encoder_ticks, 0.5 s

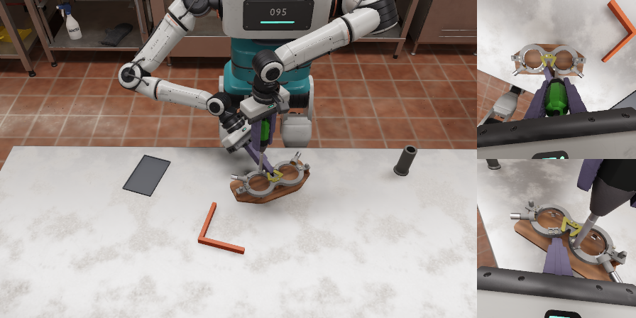R joints 32 46 -67 122 -152 44 25, 428 -23 25, 48 60 -64, 78 -63 0, 0. L joints 113 -1 -112 79 -62 75 105, 447 -52 169, 0 0 -100, 56 -83 0, 33. Torso joints 324. Base. Camera 1245 -138 984, -67 2 -74, 2 100 0
2412,2566,1286,3441,315,2551,2332,0,3328,2038,770,2944,1341,2896,3242,33,324,0,0,2048

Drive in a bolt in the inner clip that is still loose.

2412,2561,1278,3428,322,2562,2329,0,3326,2037,770,2940,1341,2896,3240,10,324,0,0,2048
